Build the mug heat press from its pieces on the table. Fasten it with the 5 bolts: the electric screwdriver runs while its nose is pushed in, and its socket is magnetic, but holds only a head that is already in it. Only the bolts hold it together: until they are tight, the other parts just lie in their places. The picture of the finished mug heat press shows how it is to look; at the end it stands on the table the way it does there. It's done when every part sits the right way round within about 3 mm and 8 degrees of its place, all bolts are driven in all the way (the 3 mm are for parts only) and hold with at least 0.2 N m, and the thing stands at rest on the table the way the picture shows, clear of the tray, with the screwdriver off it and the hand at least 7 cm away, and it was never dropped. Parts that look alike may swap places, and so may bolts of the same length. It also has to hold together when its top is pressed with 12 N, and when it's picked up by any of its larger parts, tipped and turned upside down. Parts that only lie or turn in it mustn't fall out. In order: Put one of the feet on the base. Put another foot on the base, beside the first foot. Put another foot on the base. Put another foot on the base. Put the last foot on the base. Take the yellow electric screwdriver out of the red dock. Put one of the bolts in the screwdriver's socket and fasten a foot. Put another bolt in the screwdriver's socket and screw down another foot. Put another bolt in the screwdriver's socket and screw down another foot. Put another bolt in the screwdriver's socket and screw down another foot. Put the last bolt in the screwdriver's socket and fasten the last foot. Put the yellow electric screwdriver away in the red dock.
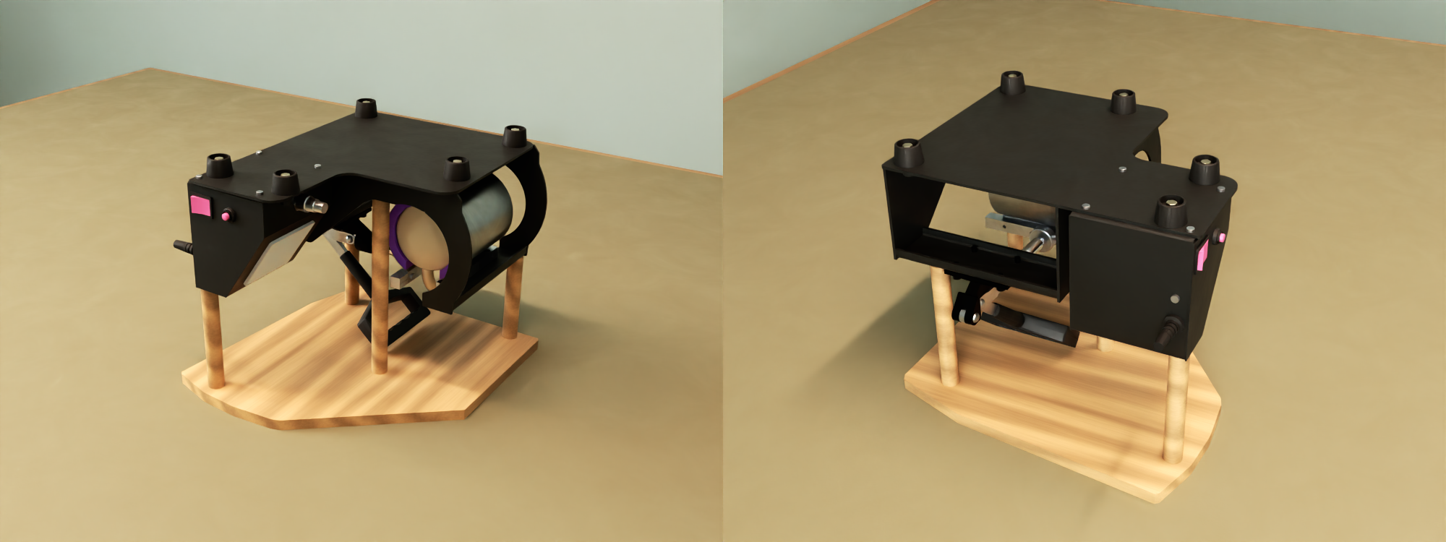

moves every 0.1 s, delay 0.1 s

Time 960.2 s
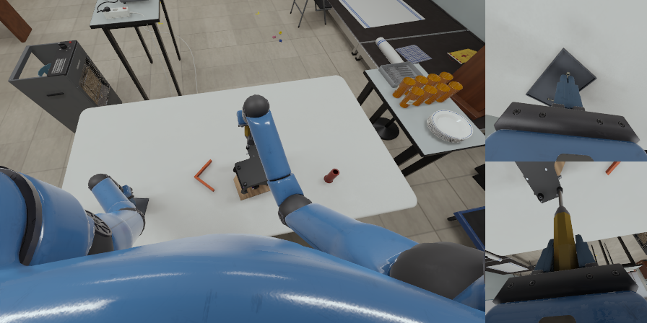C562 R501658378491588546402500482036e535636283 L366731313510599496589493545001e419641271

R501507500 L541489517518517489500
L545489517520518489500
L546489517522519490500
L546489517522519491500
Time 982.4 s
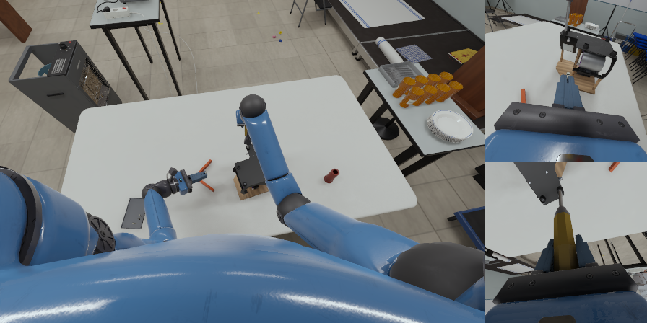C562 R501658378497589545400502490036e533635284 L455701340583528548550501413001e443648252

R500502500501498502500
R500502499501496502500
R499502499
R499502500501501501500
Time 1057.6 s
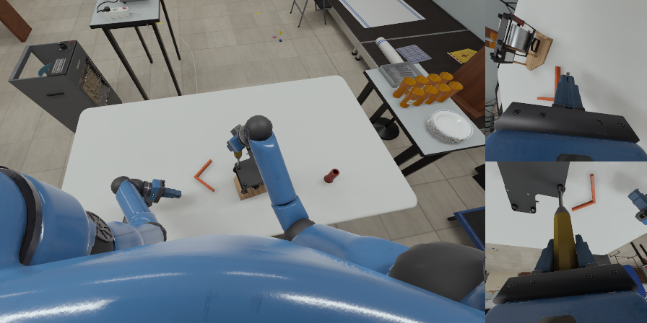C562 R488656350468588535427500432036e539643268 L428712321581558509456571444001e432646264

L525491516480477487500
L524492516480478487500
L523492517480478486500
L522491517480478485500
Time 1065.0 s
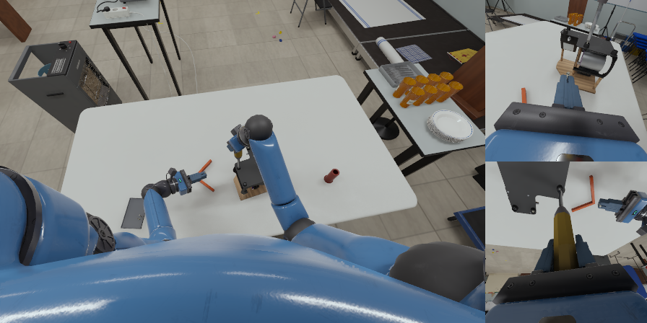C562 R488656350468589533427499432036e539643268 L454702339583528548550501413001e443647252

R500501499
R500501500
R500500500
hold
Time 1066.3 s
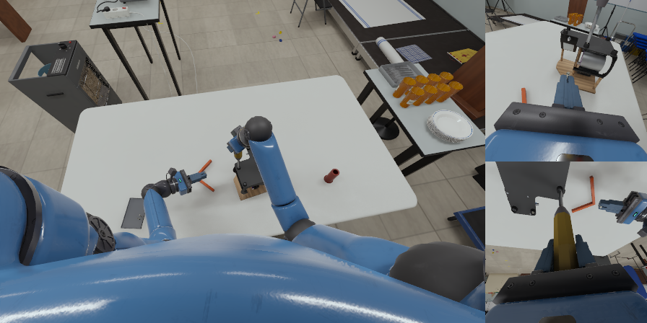C562 R488657350468589534427500432036e539643267 L454702339583528548550501413001e443648253

R500504500
hold
hold
hold
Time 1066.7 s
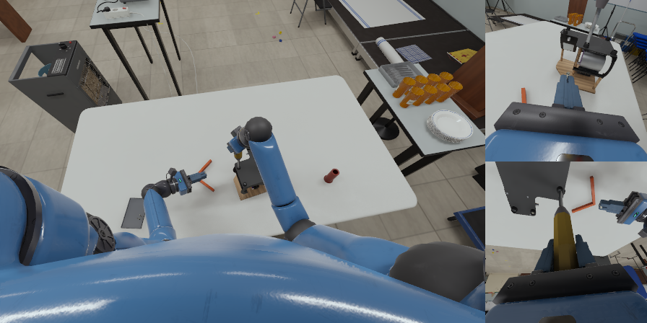C562 R488657350468589534427500432036e539643267 L454702340583528548550501413001e443648253

hold
hold
hold
R500504500
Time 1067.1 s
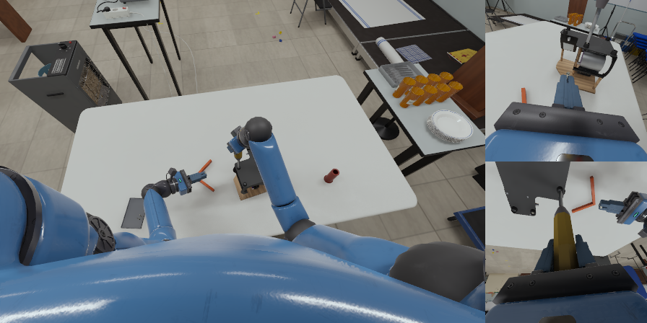C562 R488657350468589534427500432036e539643267 L454702340583528548550501413001e443648253

hold
R501505500
hold
R500505500
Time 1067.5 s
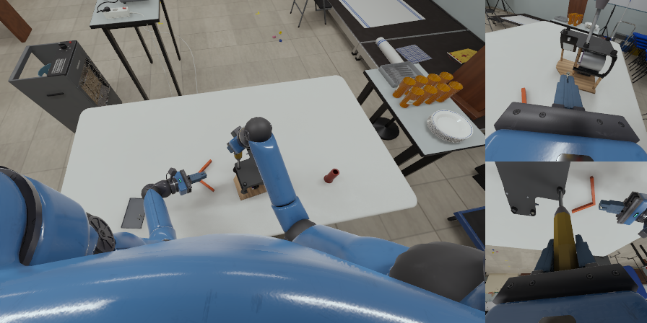C562 R488658350468589534427499432036e539643267 L454702340583528548550501413001e443648253

R500505500
hold
R500505500
hold
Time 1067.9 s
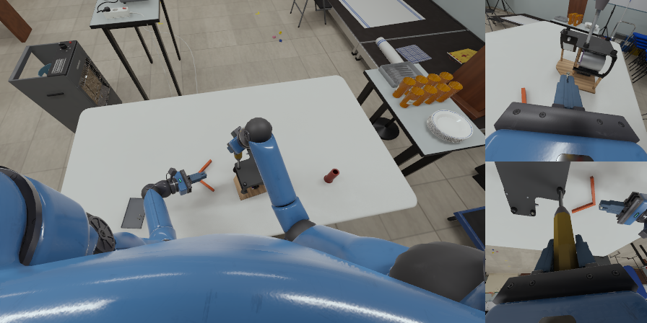C562 R488658350468589534427500432036e539643267 L454702340583528548550501413001e443648253

R500505500
hold
R500505500
hold
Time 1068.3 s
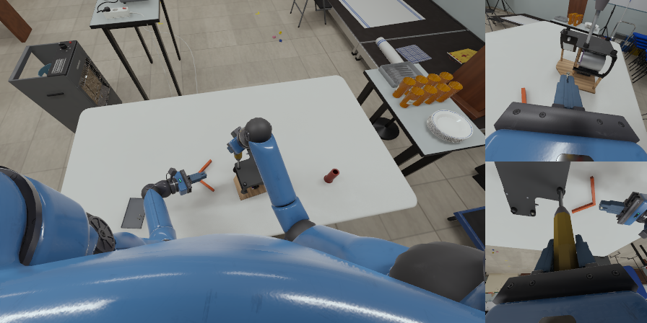C562 R488658350468589534427500432036e539643267 L454702340583528548550501413001e443648253

hold
R501505500
hold
R500505500
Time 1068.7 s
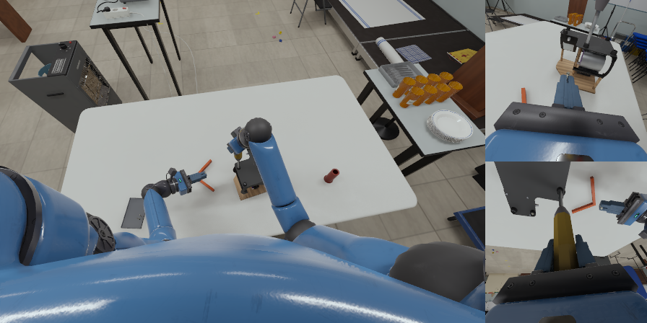C562 R488658350468589534427499432036e539643267 L454702340583528548550501413001e443648253

hold
hold
R500505500
hold
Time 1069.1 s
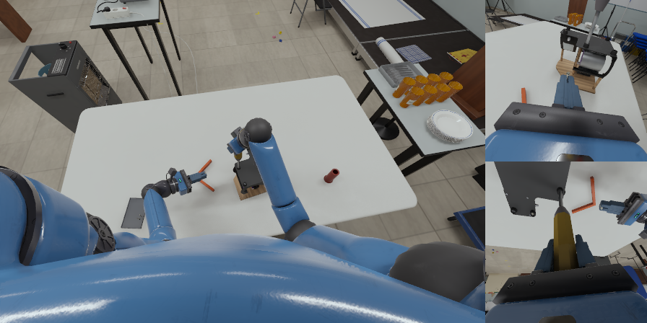C562 R488659350468589534427500432036e539643267 L454702340583528548550501413001e443648253

hold
R501505500
hold
R500505500
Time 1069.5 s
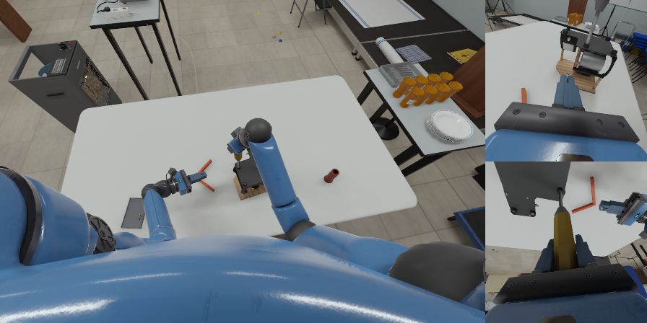C562 R488659350468589534427499432036e539643267 L454702340583528548550501413001e443648253

hold
R500506500
hold
hold
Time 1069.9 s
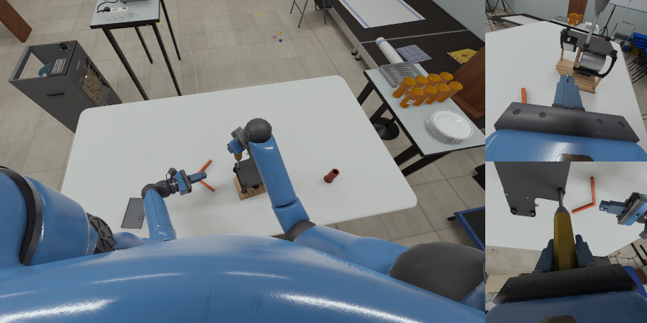C562 R488659350468589534427500432036e539643267 L454702340583528548550501413001e443648253

hold
hold
hold
R500506500
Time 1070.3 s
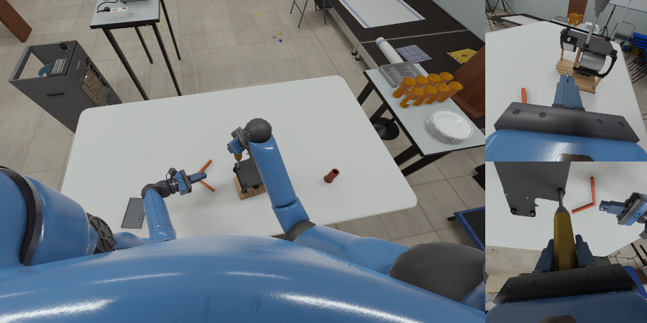C562 R488659350468589534427500432036e539643267 L454702340583528548550501413001e443648253

hold
hold
L500500501
hold
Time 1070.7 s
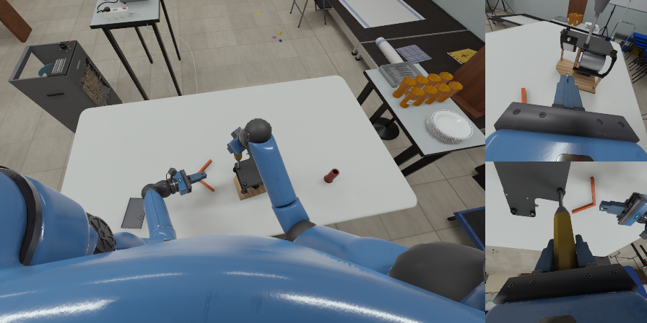C562 R488659350468589534427500432036e539643267 L454702340583528548550501413001e443648253

hold
hold
hold
hold
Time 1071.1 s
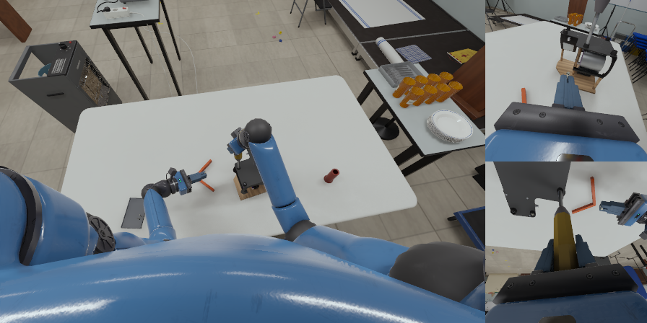C562 R488659350468589534427500432036e539643267 L454702340583528548550501413001e443648253

R501506500
hold
hold
hold
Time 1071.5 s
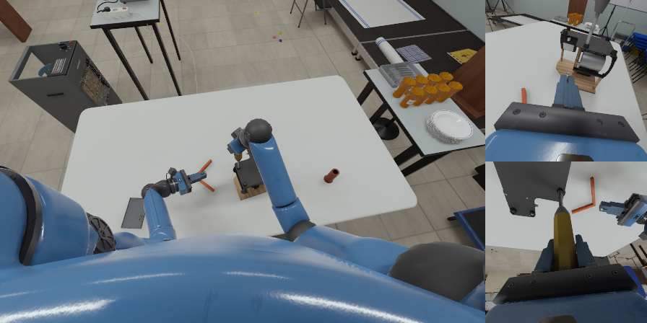C562 R488659350468589533427500431036e539643267 L454702340583528548550501413001e443648253

hold
hold
hold
hold
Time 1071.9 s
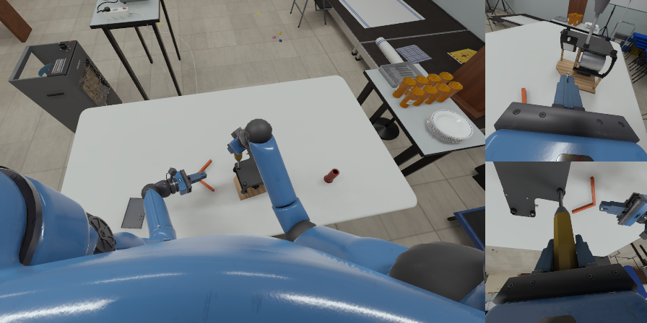C562 R488659350468589534427500432036e539643267 L454702340583528548550501413001e443648253

hold
hold
hold
hold
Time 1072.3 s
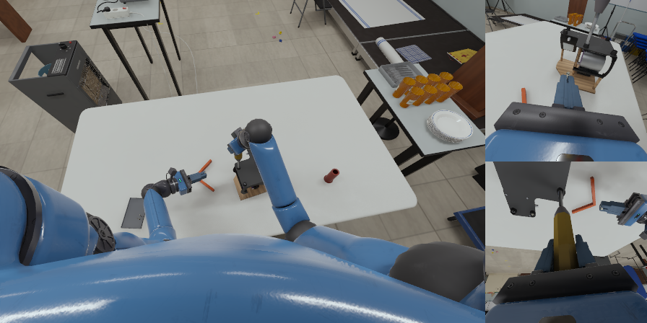C562 R488659350468589534427500432036e539643267 L454702340583528548550501413001e443648253

hold
hold
hold
R500505501
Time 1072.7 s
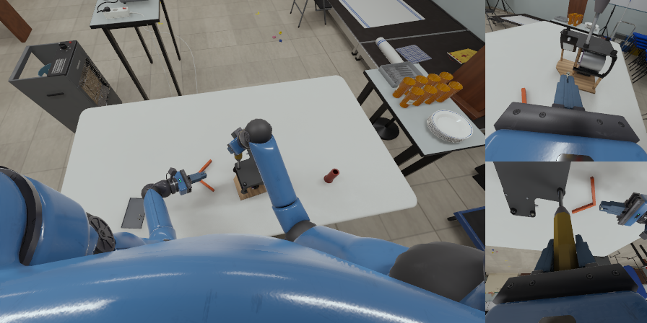C562 R488659350468589534427500432036e539643267 L454702340583528548550501413001e443648253

R500504501
R500501500
R500497500
R500495500
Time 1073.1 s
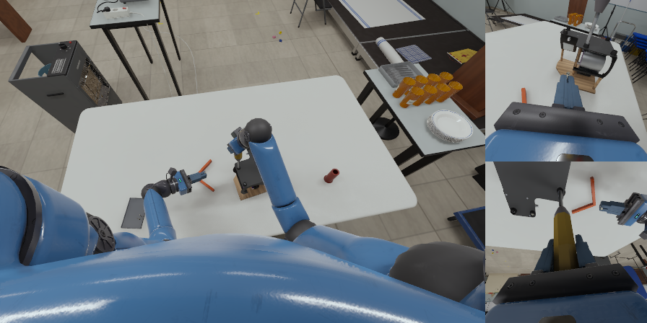C562 R488658350468589534427500432036e539643267 L454702340583528548550501413001e443648253

R500492500
R500486500
R500483499501500500500
R500487499
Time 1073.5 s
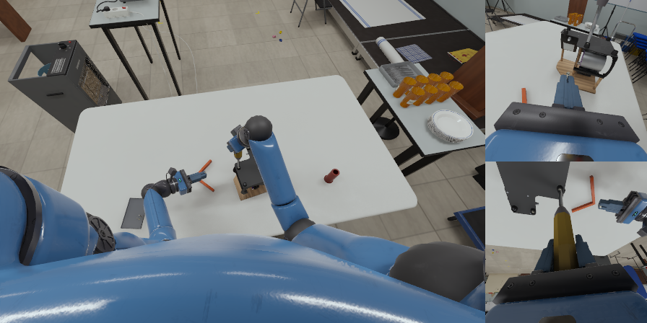C562 R488655350468589533427499432036e538642268 L454702339583528548550501413001e443647252

R500491499
hold
hold
R501499500
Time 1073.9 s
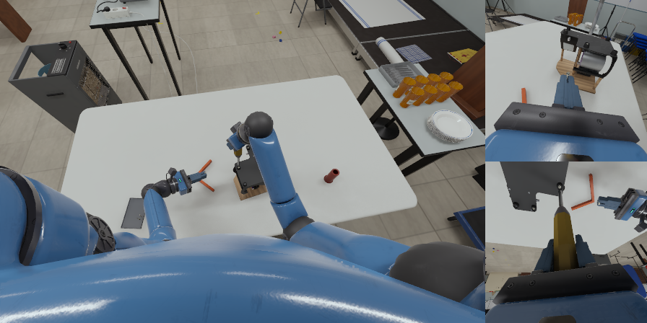C562 R488652350468589534427500432036e538642269 L454702339583528548550501413001e443647252

hold
hold
hold
hold
hold
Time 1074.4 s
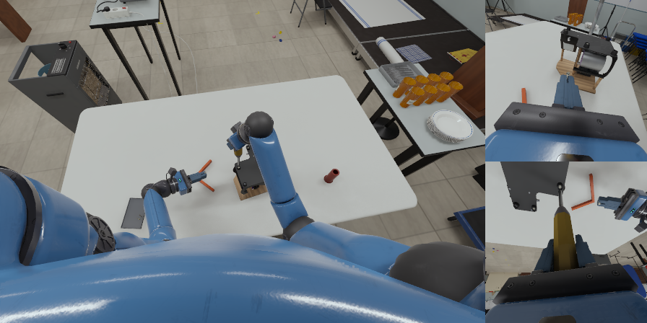C562 R488652350468589534427500432036e538642269 L454702339583528548550501413001e443648252

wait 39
R499498499
R496498499
R491498498500499500500
R483498497500497501500
R474498495499496501500
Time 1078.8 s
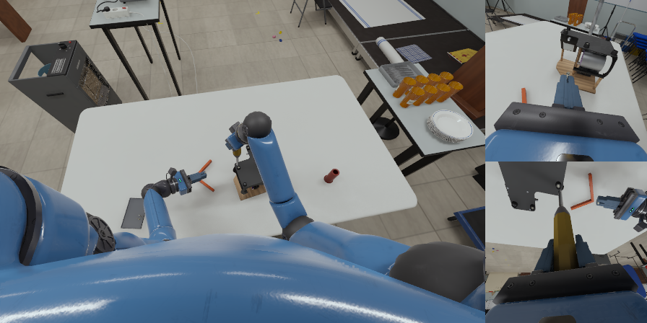C562 R485652349468588534428500431036e536641270 L454702339583528548550501413001e443647252

R464499493499495501500
R457500491500493501500
R454500491500492500500
R454501491500493500500
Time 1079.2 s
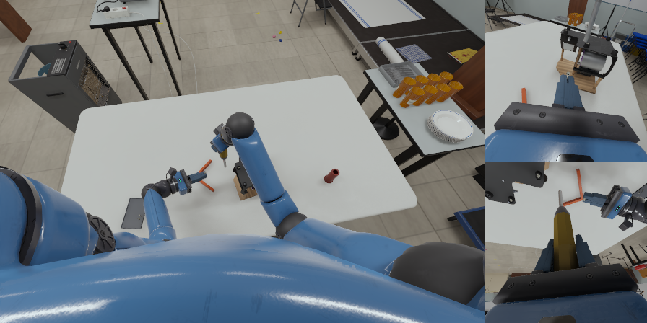C562 R469652346464588530434498425036e529639272 L454702339583528548550501413001e443647252

R460501491501494500500
R468500492501495499500
R478499495500496499500
R487499497
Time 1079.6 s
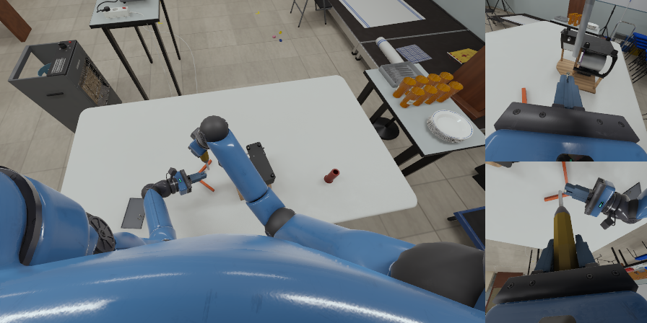C562 R452653343462589527441500419036e523636274 L454702339583528548550501413001e443648252

R494499498500499500500
hold
hold
hold
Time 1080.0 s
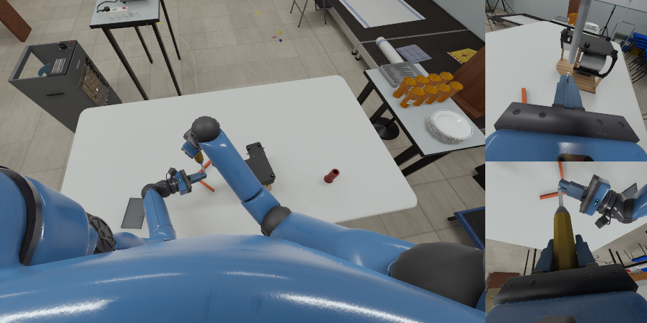C562 R450653343462589527442500419036e522636274 L454702339583528548550501413001e443648252

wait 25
L501498499
L501497499
L500495499
L499493500
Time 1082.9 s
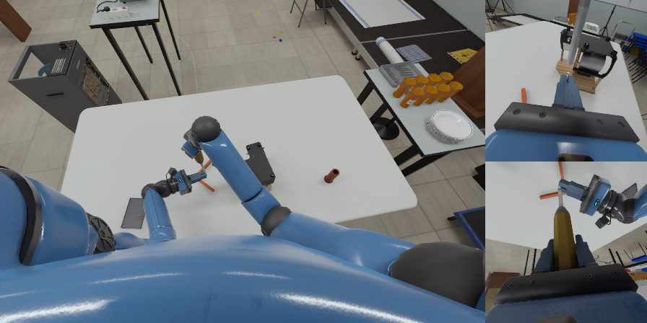C562 R450653342462589527442500419036e522636274 L454701339583528548550501413001e443648252

L499491500
L500491500
L500492500
L499494500
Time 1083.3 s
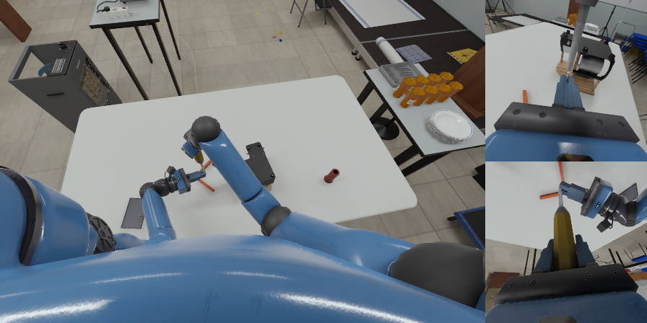C562 R450653343462589527442500419036e522636274 L454698339583528548550501413001e444648250

L499496499
L500497499500501500500
L500498500500502500500
L500498500500503500500
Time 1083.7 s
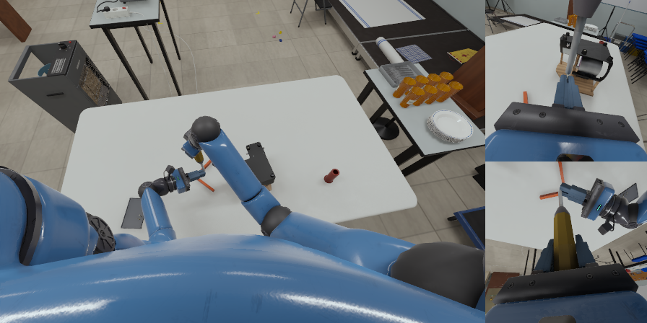C562 R450653342462589527442500419036e522636274 L454696339584528547549501413001e444648251

L500498500500504500500
L500499500500504500500
L500499500500503500500
L500499500500503500500
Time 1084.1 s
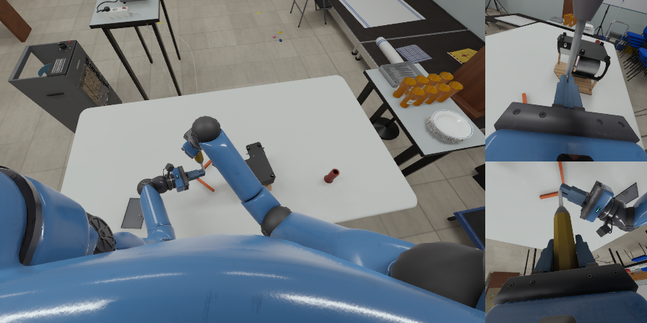C562 R450653343462588527442500419036e522636274 L454696340586528543544501410001e442647253

L500499500
L500499499500502500500
hold
hold
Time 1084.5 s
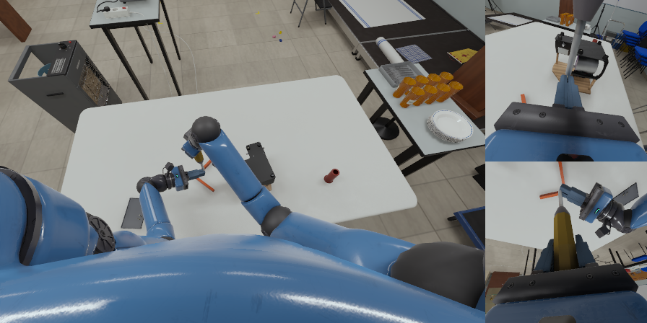C562 R450653342462589527442500419036e522636274 L454696339588528540541500409001e441647255

hold
hold
hold
hold
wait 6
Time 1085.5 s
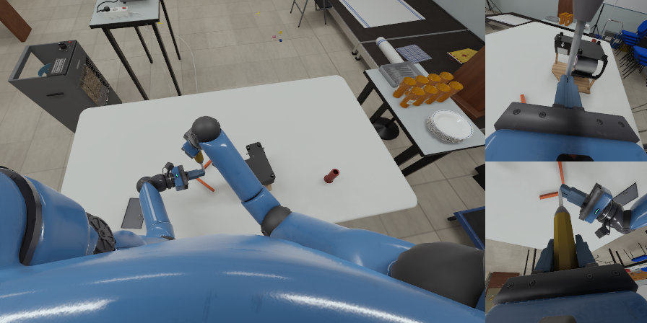C562 R450653342462589527442500419036e522636274 L454696339588528540541500409001e441647255

hold
hold
hold
hold
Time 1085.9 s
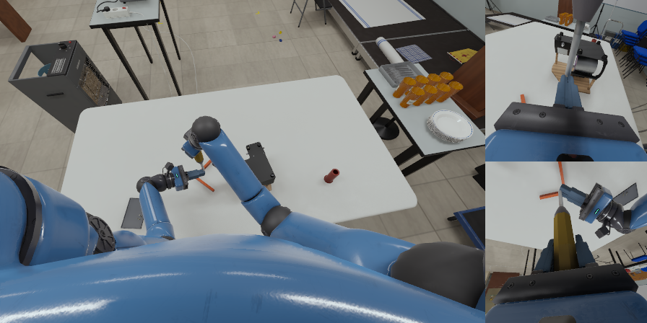C562 R450653343462589527442500419036e522636274 L454696339588528540541500409000e441647255

hold
hold
hold
hold
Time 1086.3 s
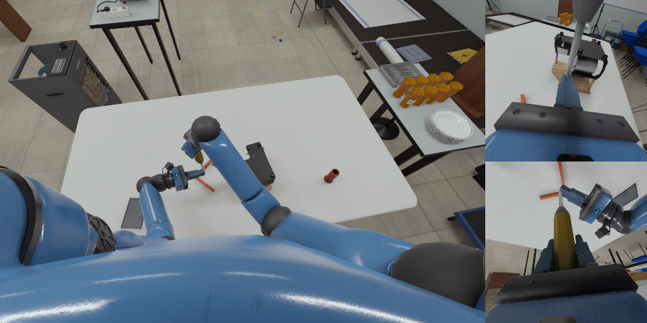C562 R450653342462589526442500419036e522636274 L454696339587528540541500409000e441647255

hold
hold
hold
hold
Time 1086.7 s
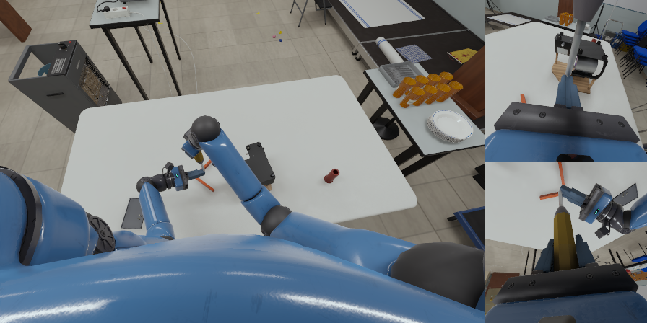C562 R450653342462589526442500419036e521636274 L454696339587528540541500409000e441647255

hold
hold
hold
hold
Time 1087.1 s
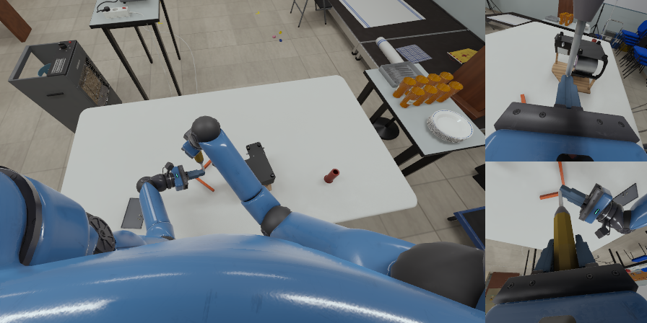C562 R450653342462589526442500419036e521636274 L454696339588528539541500409000e441647255

hold
hold
hold
hold
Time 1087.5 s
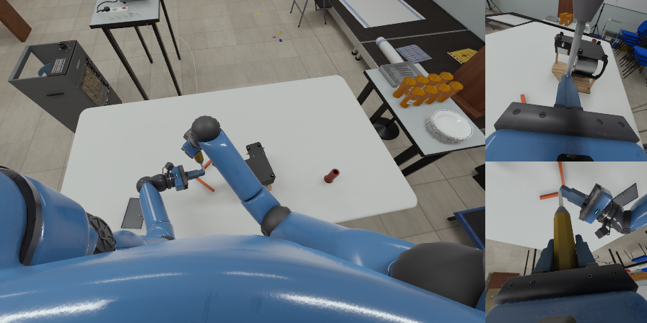C562 R450653342462589526442500419036e521636274 L454696339587528540541500409000e441647255

hold
hold
hold
hold
